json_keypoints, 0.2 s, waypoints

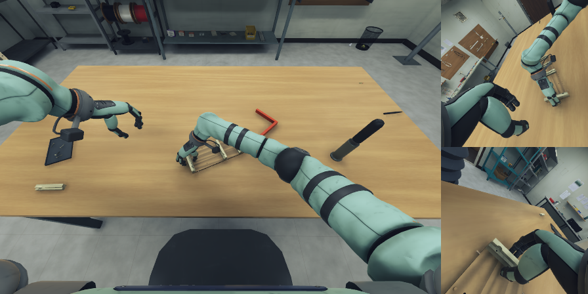R 447 131 21, 0 2 -100, -37 93 2, 29, tips 13 18 104, 18 61 106, 4 60 106. L 421 250 251, 0 0 -100, -82 58 0, 29, tips 13 -19 104, 18 -60 105, 4 -60 105. Base. Head 0 48. Camera 144 2 580, 55 0 -83, 0 -100 0
{"right": {"points": [446.9, 128.8, 140.5, 455.8, 107.8, 20.2, 437.5, 153.8, 21.0], "thumb": [12.6, 18.3, 104.4], "index": [17.9, 60.6, 105.7], "middle": [3.9, 60.1, 105.6]}, "left": {"points": [420.5, 250.0, 371.4, 401.0, 264.2, 251.4, 441.0, 235.9, 251.5], "thumb": [12.9, -18.5, 104.1], "index": [17.9, -60.1, 105.0], "middle": [4.0, -60.1, 105.3]}, "base": [0.0, 0.0, 0.000], "head": [0.001, 0.838]}

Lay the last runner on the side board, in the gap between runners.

{"right": {"points": [445.9, 129.8, 171.5, 454.8, 109.0, 51.1, 436.6, 154.6, 51.9], "thumb": [12.8, 18.1, 104.4], "middle": [3.9, 60.2, 105.5]}, "left": {"points": [420.3, 250.5, 371.2, 401.1, 264.8, 251.2, 440.5, 236.8, 251.3], "thumb": [13.0, -18.3, 104.1], "index": [17.9, -60.2, 105.0], "middle": [4.0, -60.3, 105.3]}, "head": [0.000, 0.838]}
